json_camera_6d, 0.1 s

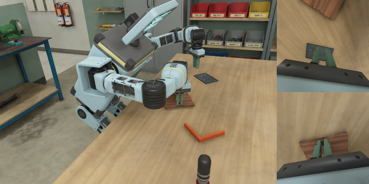R 226 59 1235, 8 88 46, -99 10 -3, 9. L 378 -171 1470, 8 88 47, -33 -42 84, 18. Base. Camera 674, -7 -88 -47
{"right": {"position": [0.226, 0.059, 1.235], "rotation": [0.070, 0.455, -0.888, -0.994, 0.102, -0.026], "gripper": 0.009}, "left": {"position": [0.378, -0.171, 1.470], "rotation": [-0.940, 0.224, -0.258, -0.332, -0.423, 0.843], "gripper": 0.018}, "base": [0.000, 0.000, 0.000]}

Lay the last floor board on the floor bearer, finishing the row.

{"right": {"position": [0.226, 0.060, 1.235], "rotation": [0.070, 0.448, -0.891, -0.995, 0.099, -0.028], "gripper": 0.022}, "left": {"position": [0.389, -0.162, 1.466], "rotation": [-0.907, 0.353, -0.232, -0.373, -0.414, 0.830], "gripper": 0.020}, "base": [0.000, 0.000, 0.000]}
